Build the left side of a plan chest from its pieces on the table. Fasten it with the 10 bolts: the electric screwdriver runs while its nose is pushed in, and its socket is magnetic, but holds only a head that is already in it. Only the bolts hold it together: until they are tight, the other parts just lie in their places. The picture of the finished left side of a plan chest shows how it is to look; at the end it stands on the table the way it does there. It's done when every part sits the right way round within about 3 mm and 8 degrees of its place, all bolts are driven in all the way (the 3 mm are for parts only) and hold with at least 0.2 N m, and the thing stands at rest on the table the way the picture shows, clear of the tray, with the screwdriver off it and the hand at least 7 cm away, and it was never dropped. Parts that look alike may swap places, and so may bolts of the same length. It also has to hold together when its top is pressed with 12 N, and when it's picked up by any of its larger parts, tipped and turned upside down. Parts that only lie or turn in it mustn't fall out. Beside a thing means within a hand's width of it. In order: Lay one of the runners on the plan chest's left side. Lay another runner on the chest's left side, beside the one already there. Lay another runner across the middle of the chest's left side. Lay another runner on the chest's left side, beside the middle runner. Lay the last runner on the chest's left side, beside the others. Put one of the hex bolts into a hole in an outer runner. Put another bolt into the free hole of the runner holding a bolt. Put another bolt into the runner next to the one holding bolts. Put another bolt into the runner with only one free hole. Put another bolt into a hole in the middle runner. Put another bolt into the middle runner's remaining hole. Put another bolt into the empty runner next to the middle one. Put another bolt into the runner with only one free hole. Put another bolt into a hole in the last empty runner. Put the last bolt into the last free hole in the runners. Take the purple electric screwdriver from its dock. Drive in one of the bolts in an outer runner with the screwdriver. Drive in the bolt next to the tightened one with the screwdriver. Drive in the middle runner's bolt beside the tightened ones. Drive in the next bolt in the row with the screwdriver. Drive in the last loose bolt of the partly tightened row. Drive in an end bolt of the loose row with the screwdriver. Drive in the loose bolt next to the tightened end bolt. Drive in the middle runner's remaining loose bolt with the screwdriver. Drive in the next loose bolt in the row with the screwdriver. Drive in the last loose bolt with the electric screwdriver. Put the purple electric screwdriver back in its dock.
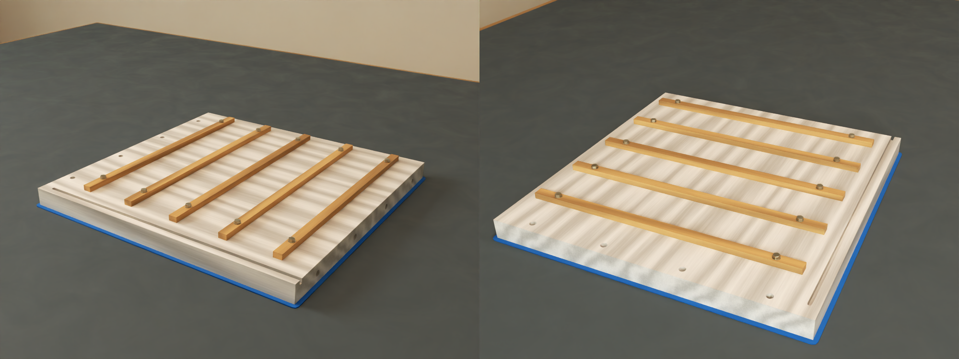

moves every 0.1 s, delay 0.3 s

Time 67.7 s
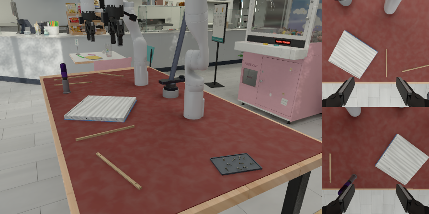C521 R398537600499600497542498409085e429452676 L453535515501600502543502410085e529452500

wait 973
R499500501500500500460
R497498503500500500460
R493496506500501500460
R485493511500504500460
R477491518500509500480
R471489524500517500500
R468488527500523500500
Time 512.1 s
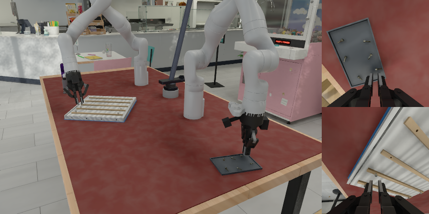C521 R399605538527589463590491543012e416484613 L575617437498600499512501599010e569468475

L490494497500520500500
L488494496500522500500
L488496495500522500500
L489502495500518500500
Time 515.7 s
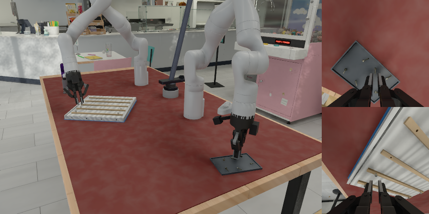C521 R399605538527589463590491543012e416484613 L567619434498600499557502582010e569469473

L500504500
L500504500
L500503500
L500502500500500500490
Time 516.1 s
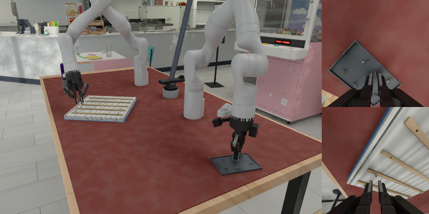C521 R399605538527589463590491543012e416484613 L567620434498600499556502583010e569470472

L500501500
hold
hold
hold
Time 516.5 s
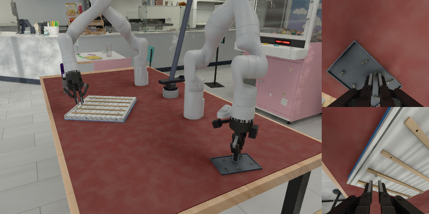C521 R399605538527589463590491543012e416484613 L567621434498600499556502583005e569471471

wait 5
Le509502501
hold
L500501500
hold
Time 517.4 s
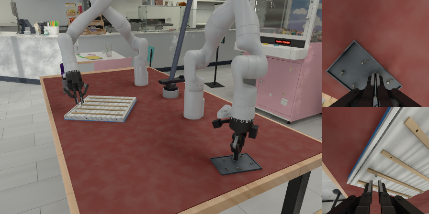C521 R399605538527589463590491543012e416484613 L567621434498600499556502583002e570471471

hold
hold
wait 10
R501500499 L500499500
R504499497 L501496499
